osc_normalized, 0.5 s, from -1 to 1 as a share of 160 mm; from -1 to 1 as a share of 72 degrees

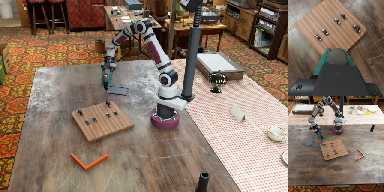R 80 -373 161, 47 12 -87, 25 -97 0, 32. Camera 1142 506 932, -74 -42 -52, -51 86 3

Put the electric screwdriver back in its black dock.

[-0.003, -0.001, 0.110, 0.000, 0.000, 0.000, 1.00]
